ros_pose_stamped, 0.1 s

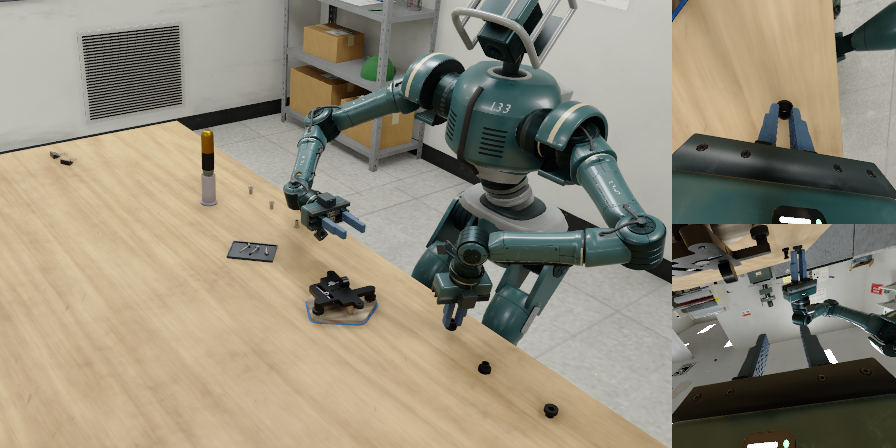R 441 -43 150, 0 100 0, -100 0 0, 44. L 376 229 41, -8 -17 -98, -90 44 0, 16. Base. Camera 1401 1041 948, -57 -67 -48, -78 62 6
right_pose: {position: {x: 0.4412, y: -0.0435, z: 0.1498}, orientation: {x: -0.500, y: 0.501, z: 0.499, w: 0.499}}
right_gripper: {position: 0.0440}
left_pose: {position: {x: 0.3757, y: 0.2289, z: 0.0415}, orientation: {x: 0.527, y: -0.845, z: 0.049, w: 0.079}}
left_gripper: {position: 0.0159}
base: {forward: 0.0000, left: 0.0000, turn_left: 0.000}

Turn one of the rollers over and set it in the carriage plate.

right_pose: {position: {x: 0.4412, y: -0.0437, z: 0.1497}, orientation: {x: -0.501, y: 0.501, z: 0.500, w: 0.499}}
left_pose: {position: {x: 0.3803, y: 0.2161, z: 0.0550}, orientation: {x: 0.543, y: -0.822, z: 0.095, w: 0.141}}
left_gripper: {position: 0.0088}
base: {forward: -0.0001, left: -0.0001, turn_left: 0.000}
